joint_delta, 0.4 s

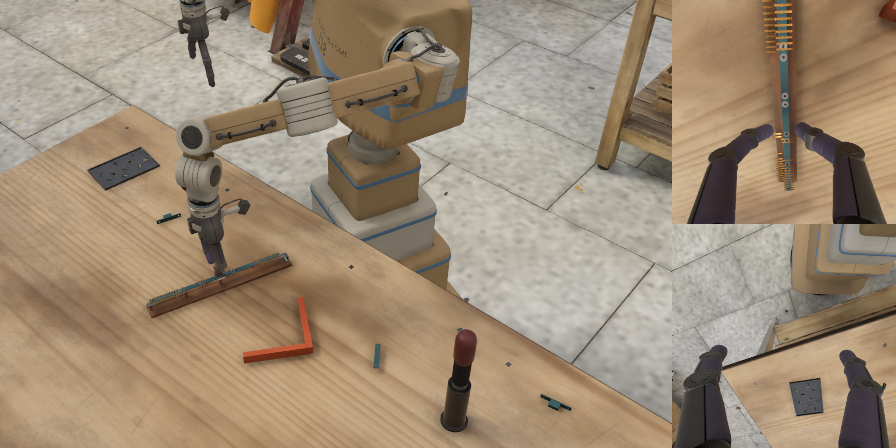R joints 134 43 -123 126 -71 22 77, 330 -298 172, 0 0 -100, 0 100 0, 126, tips 0 -74 146, 0 74 147. L joints 104 15 -126 60 -67 26 48, 509 266 64, 0 0 -100, -3 100 0, 24, tips 0 21 146, 0 -20 147. Torso joints 430. Base. Camera 763 1385 1178, -32 -67 -67, -90 44 -1

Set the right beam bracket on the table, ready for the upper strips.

R500499500500500500500500i500500500 L489508505513508483507501t500500500i500499500 B500500500
